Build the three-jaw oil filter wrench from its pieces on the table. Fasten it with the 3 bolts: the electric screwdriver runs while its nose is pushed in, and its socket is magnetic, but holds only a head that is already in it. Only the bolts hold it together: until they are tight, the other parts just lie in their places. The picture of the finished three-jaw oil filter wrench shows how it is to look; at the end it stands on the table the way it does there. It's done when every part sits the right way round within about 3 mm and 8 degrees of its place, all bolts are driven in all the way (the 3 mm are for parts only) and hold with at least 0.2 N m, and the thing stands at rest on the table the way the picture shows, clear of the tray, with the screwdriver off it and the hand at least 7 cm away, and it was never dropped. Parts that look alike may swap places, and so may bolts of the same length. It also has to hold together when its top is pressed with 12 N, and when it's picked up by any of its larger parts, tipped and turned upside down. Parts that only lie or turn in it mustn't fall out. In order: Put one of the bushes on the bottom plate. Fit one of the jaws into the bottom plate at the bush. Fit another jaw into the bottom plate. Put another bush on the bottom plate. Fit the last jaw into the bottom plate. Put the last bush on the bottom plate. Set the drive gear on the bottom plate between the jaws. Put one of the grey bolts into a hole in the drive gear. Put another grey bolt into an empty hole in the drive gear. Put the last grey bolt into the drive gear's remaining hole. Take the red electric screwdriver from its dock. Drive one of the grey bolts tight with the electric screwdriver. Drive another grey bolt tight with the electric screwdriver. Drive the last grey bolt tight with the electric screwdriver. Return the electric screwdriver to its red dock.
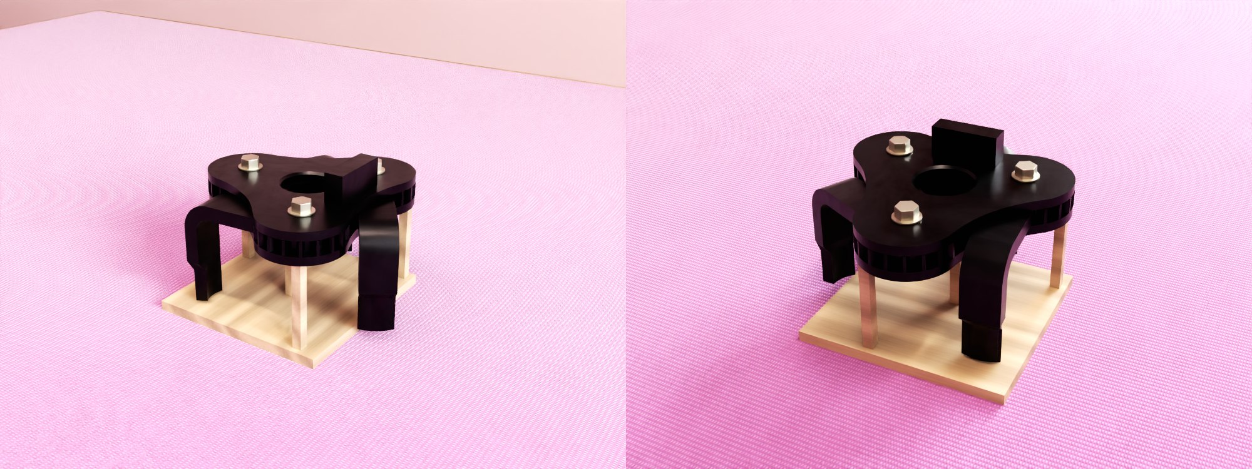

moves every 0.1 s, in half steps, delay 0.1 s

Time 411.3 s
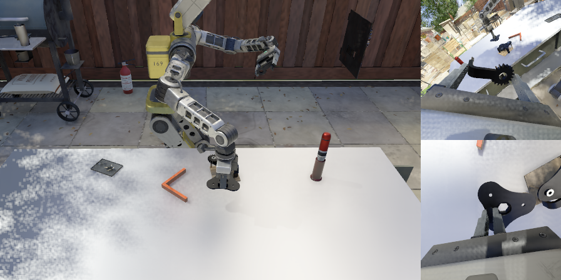C535 R521703469499600500513500599011e471632518 L577660626476528407434565537098e541665725

R498496499 L498498499 B561500500
B556500500
B550500501
R499496502 L499500502 B542500501
R499496502 B533500500
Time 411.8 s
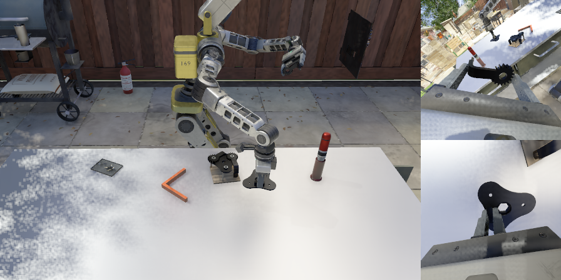C535 R551703469499600500513500599011e501632518 L607660627476528407434565537098e570665726

R497496501 L498498499 B522500500
B511500500
R496496500 L496496500 B503500499
R490496498500502500500 L496496499498502499500 B500500494
R483498495e487502501 L497498490 B499500487
